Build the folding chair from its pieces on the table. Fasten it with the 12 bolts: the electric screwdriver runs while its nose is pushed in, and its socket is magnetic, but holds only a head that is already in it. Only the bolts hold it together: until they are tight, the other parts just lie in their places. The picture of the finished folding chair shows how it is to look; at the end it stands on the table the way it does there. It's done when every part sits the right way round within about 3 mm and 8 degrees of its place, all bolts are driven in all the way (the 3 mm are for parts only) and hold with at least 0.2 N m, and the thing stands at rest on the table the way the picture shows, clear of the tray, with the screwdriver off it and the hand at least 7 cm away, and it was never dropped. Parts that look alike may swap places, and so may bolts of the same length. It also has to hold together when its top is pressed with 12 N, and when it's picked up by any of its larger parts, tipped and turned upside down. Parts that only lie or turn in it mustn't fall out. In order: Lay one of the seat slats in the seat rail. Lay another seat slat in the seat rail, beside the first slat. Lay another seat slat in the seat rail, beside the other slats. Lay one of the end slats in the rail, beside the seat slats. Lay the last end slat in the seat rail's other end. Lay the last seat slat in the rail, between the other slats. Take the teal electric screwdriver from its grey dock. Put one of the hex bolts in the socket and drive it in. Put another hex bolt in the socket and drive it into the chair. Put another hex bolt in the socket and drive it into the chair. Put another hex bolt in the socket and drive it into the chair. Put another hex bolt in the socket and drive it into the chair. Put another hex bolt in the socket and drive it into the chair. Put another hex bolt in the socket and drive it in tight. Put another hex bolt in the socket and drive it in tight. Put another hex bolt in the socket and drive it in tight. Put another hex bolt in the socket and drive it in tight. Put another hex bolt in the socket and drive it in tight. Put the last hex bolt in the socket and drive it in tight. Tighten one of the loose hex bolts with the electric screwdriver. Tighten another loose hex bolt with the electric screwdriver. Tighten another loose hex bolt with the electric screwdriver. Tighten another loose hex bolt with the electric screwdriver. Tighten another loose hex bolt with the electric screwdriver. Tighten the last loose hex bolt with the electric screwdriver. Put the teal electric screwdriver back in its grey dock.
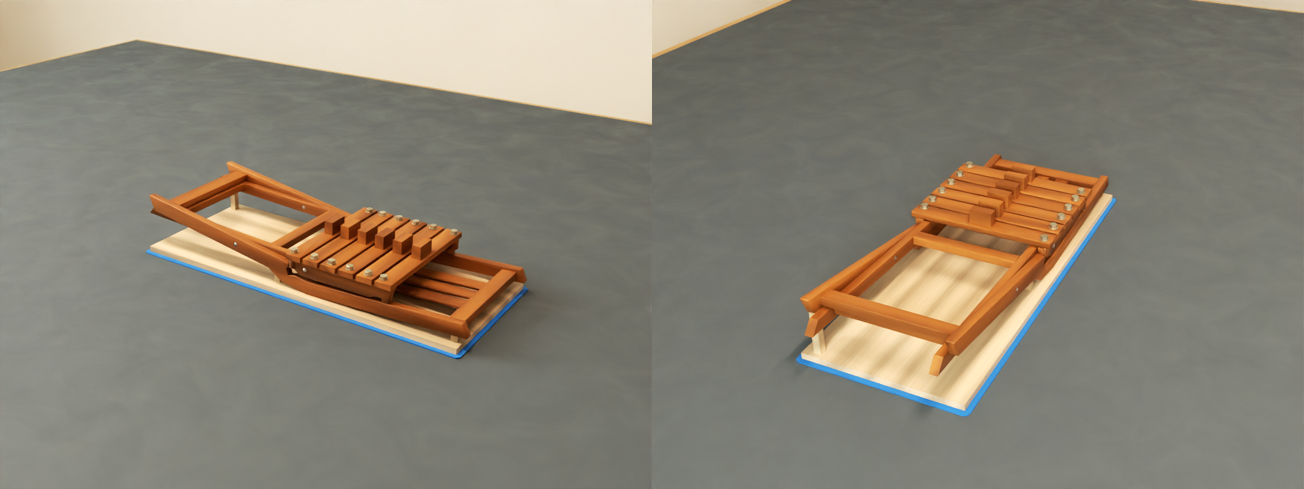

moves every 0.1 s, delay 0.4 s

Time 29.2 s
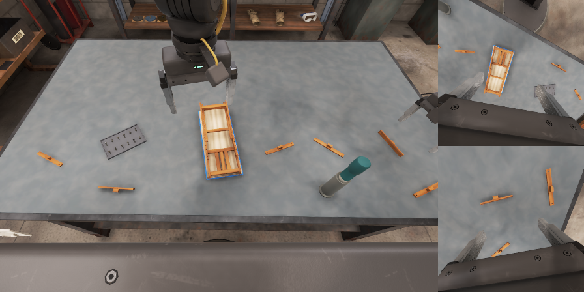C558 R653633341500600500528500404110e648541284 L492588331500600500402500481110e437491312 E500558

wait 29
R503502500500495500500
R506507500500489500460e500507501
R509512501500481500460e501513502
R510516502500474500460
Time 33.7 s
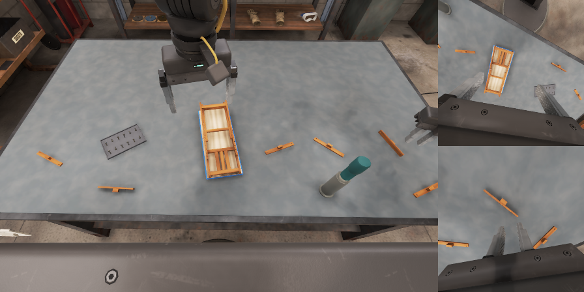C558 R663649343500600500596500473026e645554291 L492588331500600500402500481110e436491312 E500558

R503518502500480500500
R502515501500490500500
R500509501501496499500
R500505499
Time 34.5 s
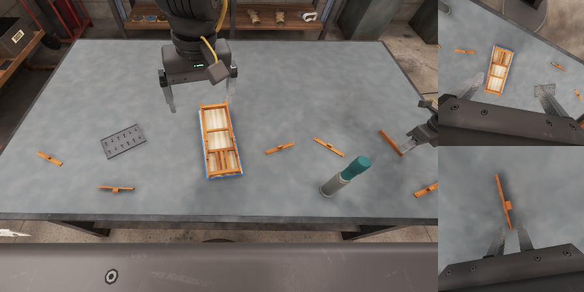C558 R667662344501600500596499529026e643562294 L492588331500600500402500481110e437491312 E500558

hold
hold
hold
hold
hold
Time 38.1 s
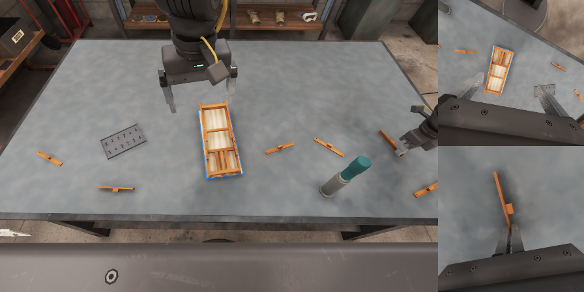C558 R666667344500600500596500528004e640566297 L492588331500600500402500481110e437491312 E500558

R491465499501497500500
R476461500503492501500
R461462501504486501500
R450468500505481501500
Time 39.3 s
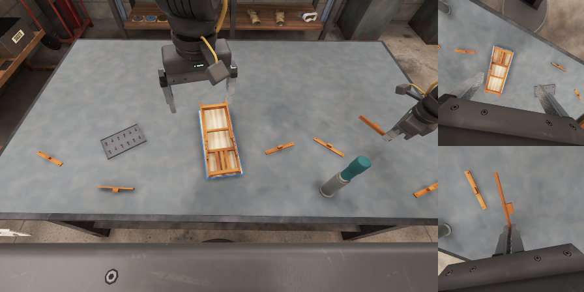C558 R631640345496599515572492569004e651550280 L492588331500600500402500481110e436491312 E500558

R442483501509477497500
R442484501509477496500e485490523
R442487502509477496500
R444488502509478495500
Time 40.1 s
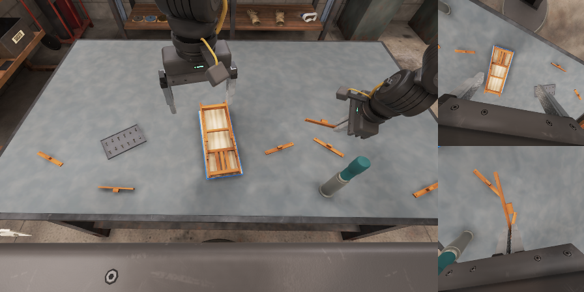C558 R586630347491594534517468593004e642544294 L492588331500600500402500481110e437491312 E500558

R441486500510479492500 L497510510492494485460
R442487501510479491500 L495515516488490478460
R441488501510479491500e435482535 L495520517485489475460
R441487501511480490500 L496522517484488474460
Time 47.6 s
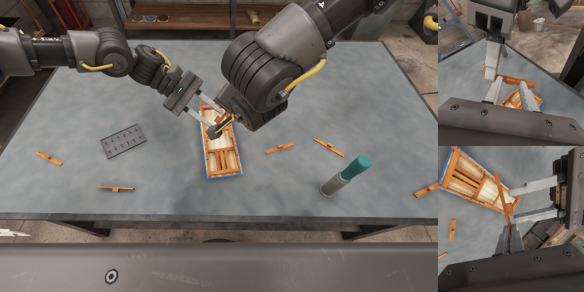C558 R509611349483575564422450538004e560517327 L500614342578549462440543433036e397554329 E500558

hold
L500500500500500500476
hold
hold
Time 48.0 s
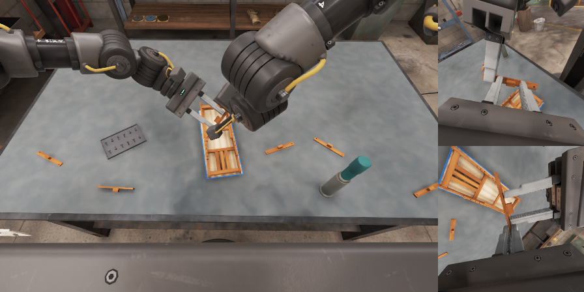C558 R509611349483575564422450538004e560517327 L501614342578549462440543433036e397555329 E500558

hold
hold
hold
L500500500500500500493
hold
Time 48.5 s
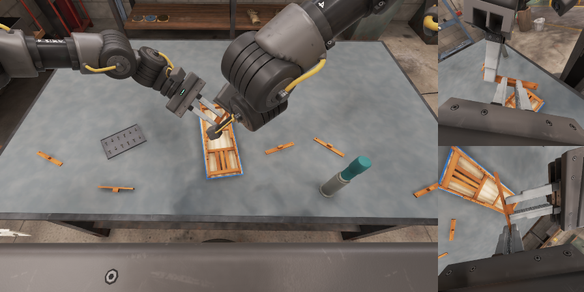C558 R509611349483575564422450538004e560517327 L501614342579549462440543433017e397555329 E500558

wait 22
R500500499500501500526
hold
hold
R500499500
hold
hold
R501498498
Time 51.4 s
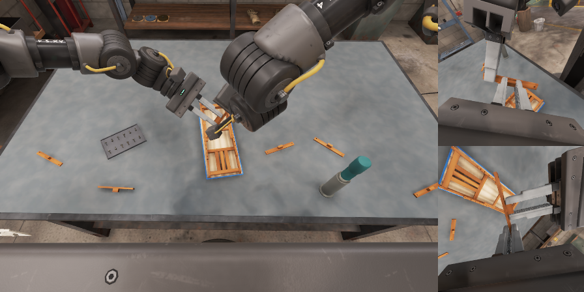C558 R508611349483575564422450538008e559517327 L501614342578549461440543433017e397555329 E500558

R501494494
R505490489500500501506
R510489485498502502500 L500500499
R518494486495507505500
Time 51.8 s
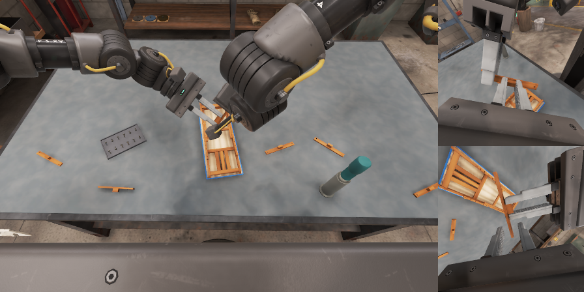C558 R509611349483575564422450538030e559517327 L501614342578549462440543433017e397555329 E500558

R523504492491514509500
R527514498488520512500 L499499501
R527519502486523514500 L495496504
R526521503486525514500e539516505 L491498507501500502500
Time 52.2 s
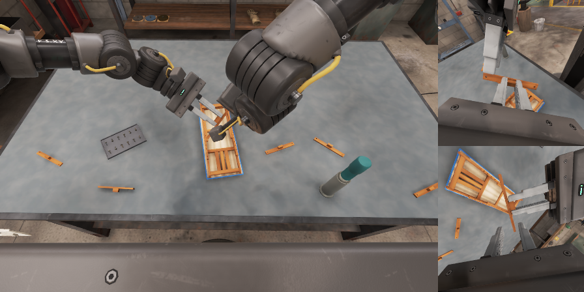C558 R511607345483576563424449541036e560513325 L501614342579549462440543433017e398555329 E500558

R525521503486526513500 L489505507505501505500
R524521503486526512500 L493516505510504510500
R524522503487526511500 L501527502515506515500
R524523504487526511500 L508532501519508520500
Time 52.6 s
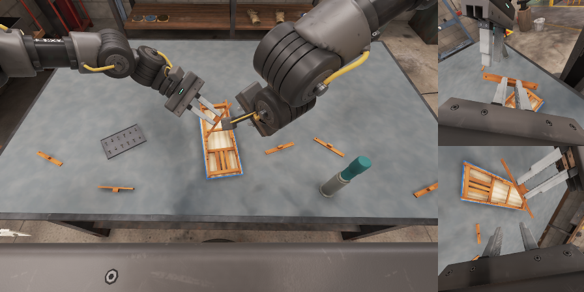C558 R522614344486583553452447570036e575517327 L499614343578549462440543433017e396554328 E500558

R523523505487527510500 L510535500520509522500
R522522505487527509500 L509535501520509523500
R523523505488528508500e522517498 L508535500519510523500
R523523505488528507500 L507534501518511523500
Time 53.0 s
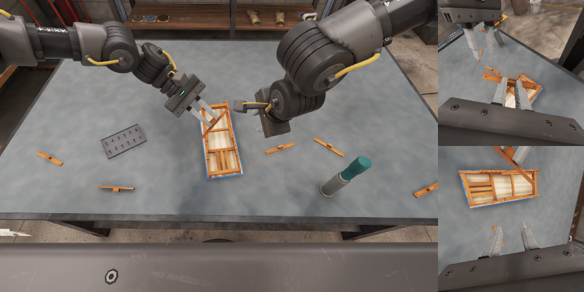C558 R531621345489589543483455588036e586523327 L499621344568565466431543443017e401549330 E500558

R523524506488529506500 L507533501517512524500
R522525506488529505500 L506533500516512524500
R522525505489529504500 L504531500515512524500
R521525504490529503500 L502528499512510521500
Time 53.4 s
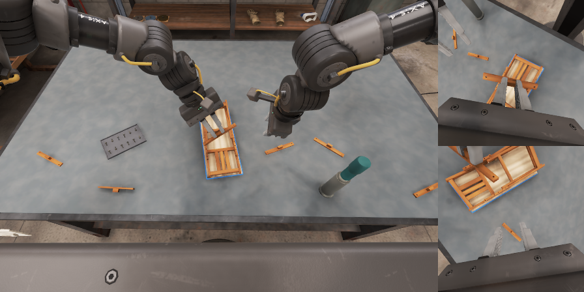C558 R541632347492595530527473592036e598533326 L502637344538591481411530466017e427539335 E500558

R520525504490529502500 L501521498508506514500
R518525504490529501500 L500514498503503506500
R516526504490530500500 L499508499501501502500
R513526504491528499500
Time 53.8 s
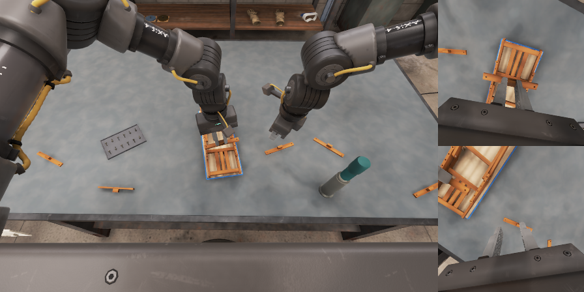C558 R549642349495598517563490577036e603541326 L504649344506600497401506485017e454539333 E500558

R511527503492524499500
R508524501494517499500e494516503
R505519501 Le502498499
R502512501
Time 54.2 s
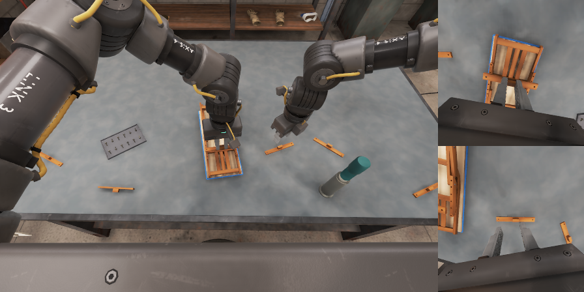C558 R556652351499600505588499548036e604550326 L504653344500600500401500487017e460541332 E500558

R500505501
R500504499500500500500
L500500500
R500500500
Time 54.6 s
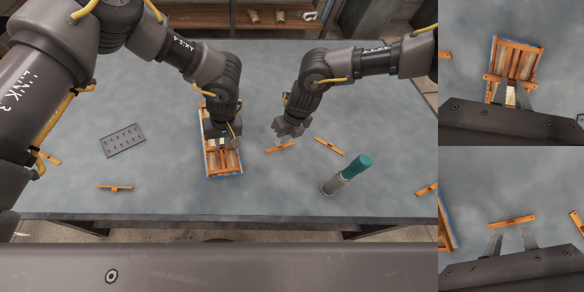C558 R558659351500600500594501534036e602554327 L504652344500600500401500487017e460540332 E500558

hold
hold
hold
hold
hold
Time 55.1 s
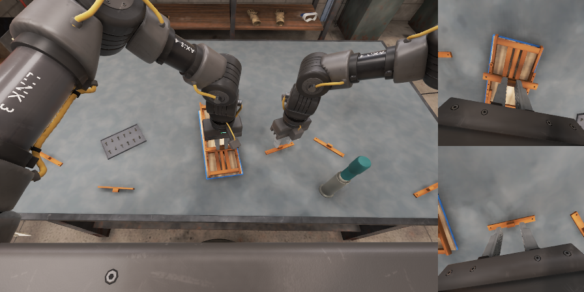C558 R558660351500600500594501534036e602555328 L504653344500600500401500487017e460540332 E500558

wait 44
R500501500 L500501500
R499507500 L500505500498500499500
R499513499501500500500 L500509501
R499514499 L499510501498500499500
R500510500 L499509500
R500505501 L500507500
R500503500500500500476 L500505500
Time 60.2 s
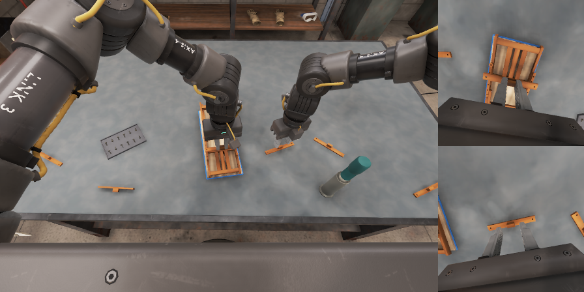C558 R558662351500600500594501534036e601557328 L504654344501600499401501487017e459542333 E500558

L500503499
L500502500500501500514
L500501500500500500513
R500500500500500500492 L500501500500500500500
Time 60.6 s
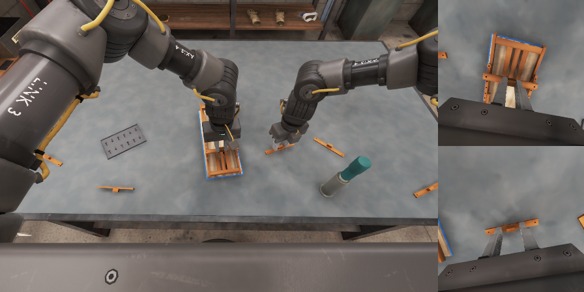C558 R558665351500600501594500534036e601559328 L504657344501600498401501487017e460544333 E500558

hold
R500498500
R500492500
R499484501 L500498500
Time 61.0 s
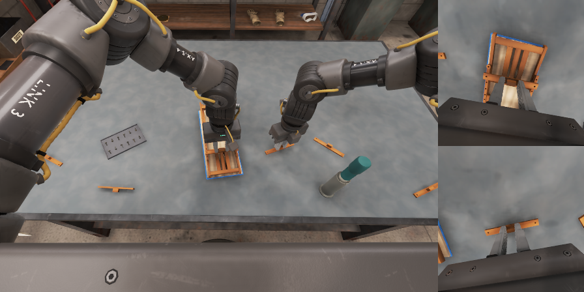C558 R558666351500600500594500534017e601559328 L504658344501600498401501487030e460545333 E500558

R493473501500501500500 L500492500
R484466499500502500500 L497484499500499500496
R467465498500504499500 L487476494500495500500
R453470496499505499500 L475473489500489500500
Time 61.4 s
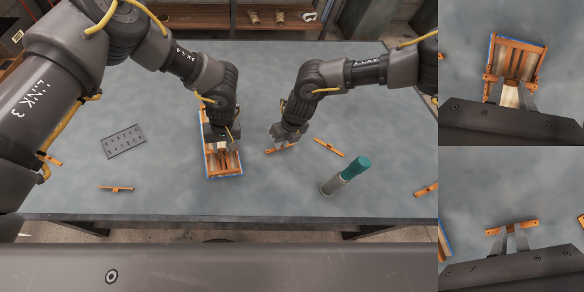C558 R558663351499600501594500534017e601557328 L504658344501600498401501487030e460545333 E500558

R444477495499506499500 L460479483500482501500
R442484495499506500500 L450488479500476501500
R441492496499506500500 L445496477500473501500e444499504
R440497497500506500500 L445500476500472500500e438510503
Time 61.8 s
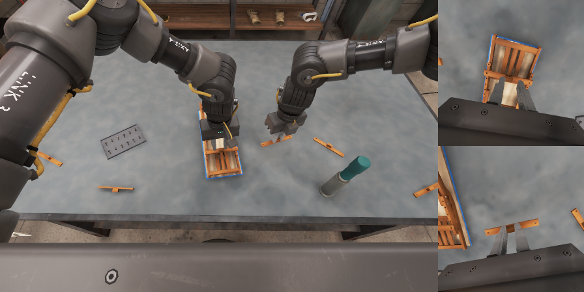C558 R547651351500600500596500529017e594550330 L499650343501600498402501481026e453538333 E500558

R439501496500506500500 L445505476500472501500e435521500
R440505495500506500500 L443507476500472501500
R451509496500505500500 L443508475500473501500e438522491
R465511498500505500500 L443507475500472501500
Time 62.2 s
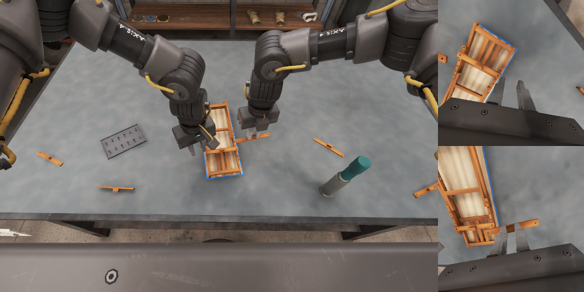C558 R524647350500600499598500521017e576550334 L480648334501600499414500449026e433537335 E500558

R483514500 L445509474500472501500
R494514500500502500500 L445511475500472501500e439521476
R500510500e498505500 L446512477500472500500
R500505499 L449514480500473500500e441525468
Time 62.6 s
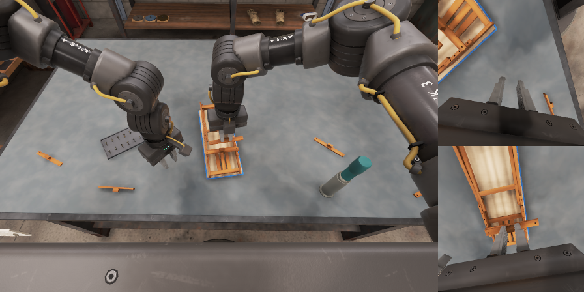C558 R506649349501600499599500515017e561552335 L460650326501600499435500424026e415542333 E500558

L458515484500475501500e453525470
Re501500500 L470517488500478501500
L484519493500486501500
L494516499500494500500
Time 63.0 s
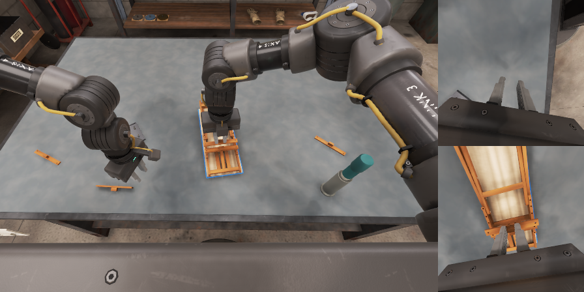C558 R503650349501600499599500512017e555552334 L436651317501600500472500404026e385549322 E500558

L499508502
L500505501
hold
hold
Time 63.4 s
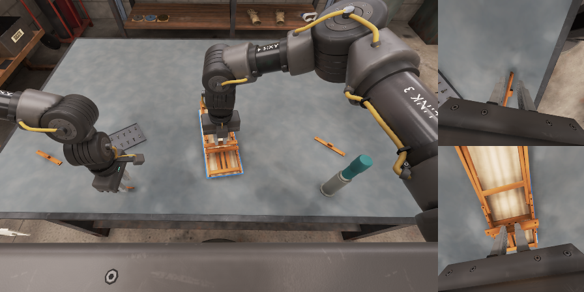C558 R503652349501600499599500512017e555554334 L428659314500600500493500400026e376559315 E500558

hold
hold
hold
L500500499
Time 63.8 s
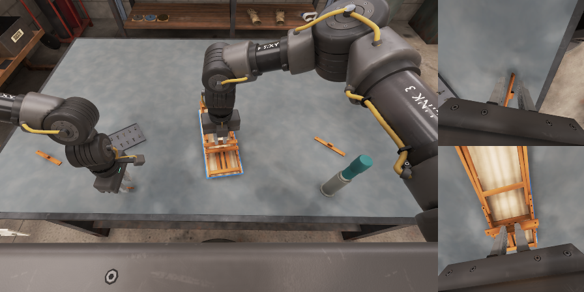C558 R503652349501600499599500512017e555554334 L428661314500600500493500400026e376560316 E500558

hold
hold
hold
hold
hold
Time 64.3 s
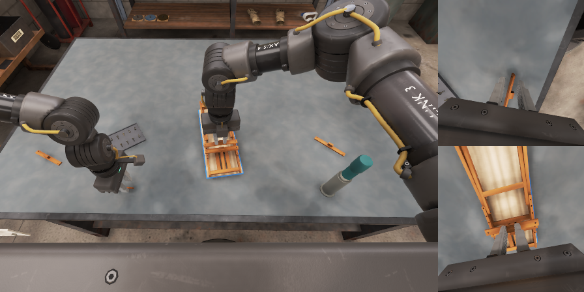C558 R503652349501600499599500512017e555554334 L428661314500600500493500400026e376560316 E500558

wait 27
L500501500
R500502499501501501500 L499506500
R501505499 L498512499
R501507499 L498513498
R502507500 L499510499
R501506500 L500506500
R501505500 L501503500500500500474
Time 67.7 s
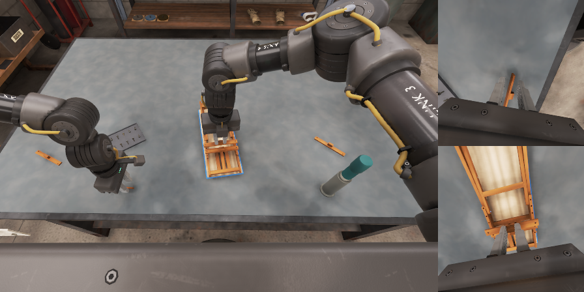C558 R503652349500600499599500512017e555555334 L428662314500600500493500400026e376560315 E500558

R500504500
R500503499500500500515
R500501499500500500513
hold
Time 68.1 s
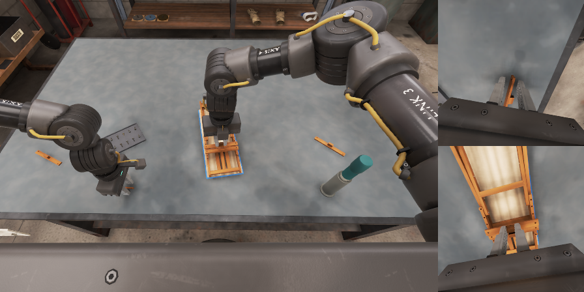C558 R504655348500600500599500511017e556557334 L428666314500600500493500400026e376564315 E500558

hold
L500499500
L500493499
R500499500 L500485499
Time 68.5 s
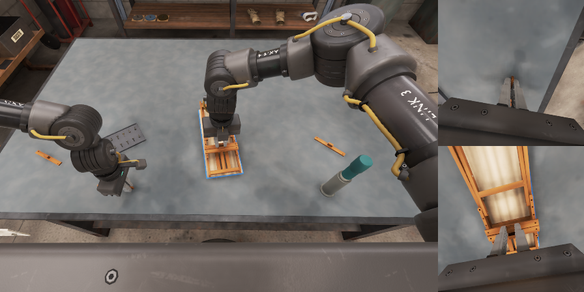C558 R504656348500600500599500512028e555557334 L428666314500600500493500400004e376564315 E500558

R500494500 L502474501499499500500
R500487500501499501506 L506466504497496500500
R500477499503497505500 L516460510493490499500
R500468498505495511500 L527458516490485498500e520465515
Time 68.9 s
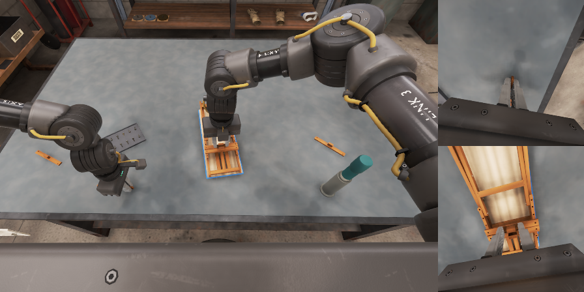C558 R504656348500600500599500511030e555557334 L428665314500600500493500400004e375562315 E500558

R499461496509492517500 L536461521487482499500
R498457492512489522500 L540466522486481499500
R496457489514488524500 L542472522485480500500
R495458488514488523500 L544474524486480500500
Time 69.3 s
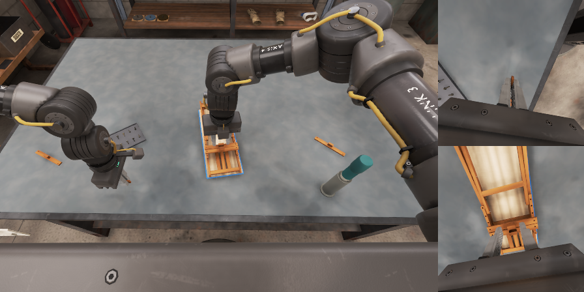C558 R504650348496600502599504514036e562552335 L432651316502600494502494400004e379551318 E500558

R496473492510493515500 L545478525486481501500
R498485495506496508500 L546479526485481502500
R496483494507495510500 L547480528484481503500
R494470490513492516500 L547480528484482504500e559491517
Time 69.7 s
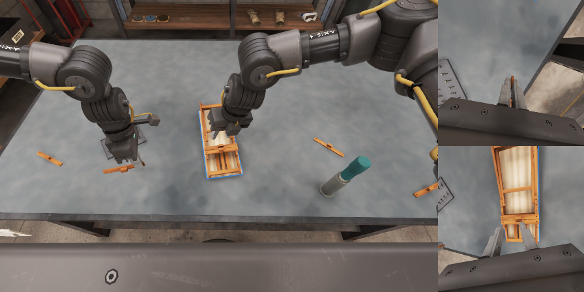C558 R502637345471595514593524528036e579549334 L445641323505598479524478405004e388546324 E500558

R493461487518491521500 L549479527485482505500
R490460486520490522500e542523484 L548478525485483506500e569487510
R482466490520491522500 L541481522484483507500
R474475495519493520500 L533485521484484507500e571496502
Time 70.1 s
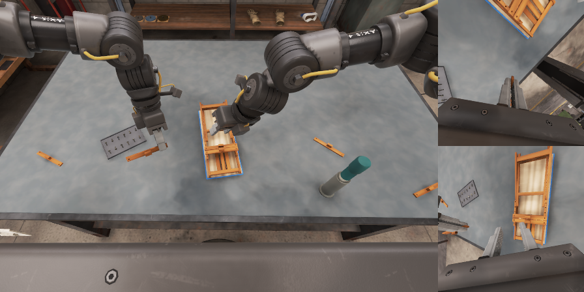C558 R501626342452584523583536541036e596550330 L465632334511591459550459424004e412543333 E500558

R474491502512496513500 L524490516487487506500
R477502507506498506500 L518492512491490505500e545500496
R483507507 L511494506494494503500
R488506504501500501500 L505497502
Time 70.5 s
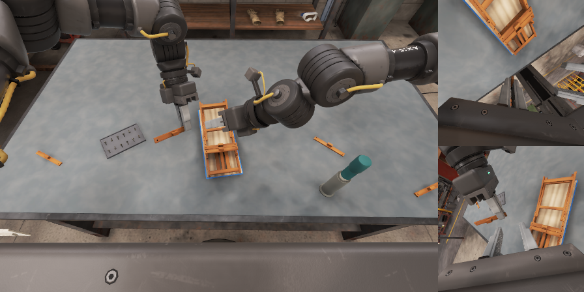C558 R496612338430563534568543559036e606556326 L480624343514583445567452444004e432539336 E500558

R494504501
R497501501
R499501501
hold
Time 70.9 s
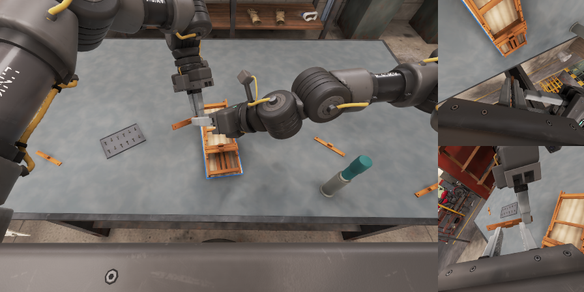C558 R488611340422550538561543567036e605569325 L489620348517575436578450462004e452540334 E500558

hold
hold
hold
hold
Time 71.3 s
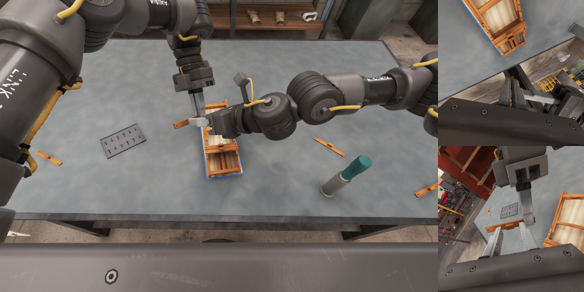C558 R486612340422550538560543567036e604570325 L489620348517575436578450462004e452540334 E500558

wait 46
R498500499
R495501499
R493502499
R493503501
R495502501
R496501501
hold
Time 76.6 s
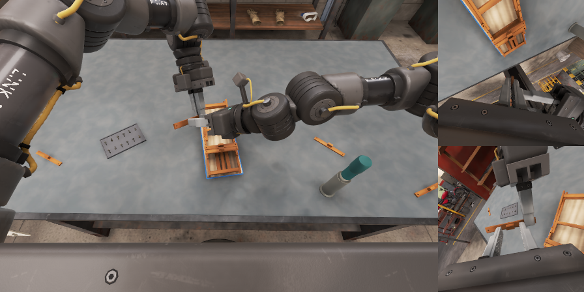C558 R485612340422550538560543567036e603571326 L489620348517575436578450462004e452540334 E500558

hold
R500500500500500501476
hold
R500500500500500500500
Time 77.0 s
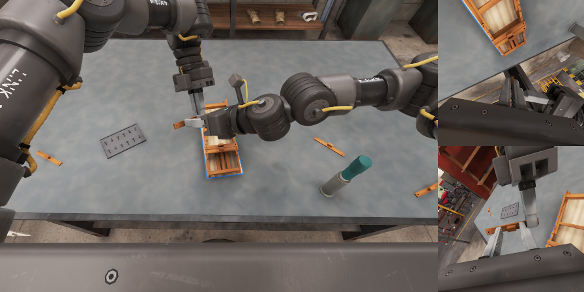C558 R484613341422550538560543567036e601571326 L489620348517575436578450462004e452540334 E500558

hold
hold
hold
R499499499500500500493
